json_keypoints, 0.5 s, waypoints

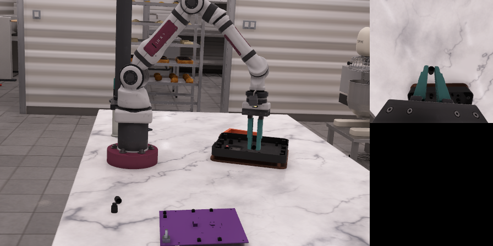R 377 -135 100, 1 -6 -100, -89 45 -4, 15. Camera -8 -1574 498, 11 97 -22, 99 -10 5
{"arm": {"points": [376.0, -127.7, 220.2, 393.3, -142.8, 101.1, 361.7, -127.0, 99.8]}}

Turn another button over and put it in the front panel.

{"arm": {"points": [374.8, 46.9, 196.6, 365.2, -24.6, 99.6, 337.9, -13.2, 98.4]}}
